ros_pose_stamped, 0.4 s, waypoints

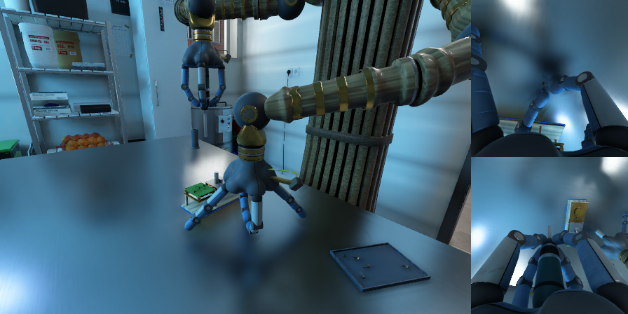R 582 -143 289, 0 0 -100, 57 82 0, 25, tips 0 -21 178, 21 0 178, 0 23 178, -23 -1 178. L 637 166 9, 0 0 -100, 43 90 0, 8, tips 0 14 163, 145 0 158, 0 -14 163, -146 0 157. Base. Camera 945 519 345, -57 -76 -32, -80 60 1
right_pose: {position: {x: 0.5819, y: -0.1435, z: 0.2895}, orientation: {x: 0.300, y: 0.954, z: 0.002, w: 0.000}}
right_gripper: {position: 0.0248}
right_thumb: {thumb_x: 0.0000, thumb_y: -0.0213, thumb_z: 0.1781}
right_index: {index_x: 0.0212, index_y: -0.0002, index_z: 0.1780}
right_middle: {middle_x: 0.0001, middle_y: 0.0230, middle_z: 0.1778}
right_ring: {ring_x: -0.0231, ring_y: -0.0007, ring_z: 0.1777}
left_pose: {position: {x: 0.6366, y: 0.1663, z: 0.0092}, orientation: {x: -0.221, y: -0.975, z: -0.001, w: 0.000}}
left_gripper: {position: 0.0081}
left_thumb: {thumb_x: 0.0000, thumb_y: 0.0141, thumb_z: 0.1632}
left_index: {index_x: 0.1454, index_y: 0.0001, index_z: 0.1579}
left_middle: {middle_x: 0.0003, middle_y: -0.0136, middle_z: 0.1631}
left_ring: {ring_x: -0.1461, ring_y: 0.0000, ring_z: 0.1574}
base: {forward: 0.0000, left: 0.0000, turn_left: 0.000}

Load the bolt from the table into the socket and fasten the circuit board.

right_pose: {position: {x: 0.5819, y: -0.1434, z: 0.2905}, orientation: {x: 0.300, y: 0.954, z: 0.002, w: 0.000}}
right_gripper: {position: 0.0100}
right_thumb: {thumb_x: -0.0040, thumb_y: 0.0057, thumb_z: 0.1612}
right_index: {index_x: -0.0158, index_y: -0.0012, index_z: 0.1510}
right_middle: {middle_x: 0.0000, middle_y: -0.0169, middle_z: 0.1478}
right_ring: {ring_x: 0.0179, ring_y: -0.0016, ring_z: 0.1467}
left_pose: {position: {x: 0.6317, y: 0.1690, z: 0.0007}, orientation: {x: -0.221, y: -0.975, z: -0.001, w: -0.001}}
left_gripper: {position: 0.0085}
left_thumb: {thumb_x: 0.0000, thumb_y: 0.0137, thumb_z: 0.1628}
left_index: {index_x: 0.1453, index_y: 0.0001, index_z: 0.1579}
left_middle: {middle_x: 0.0003, middle_y: -0.0138, middle_z: 0.1628}
left_ring: {ring_x: -0.1456, ring_y: 0.0000, ring_z: 0.1577}
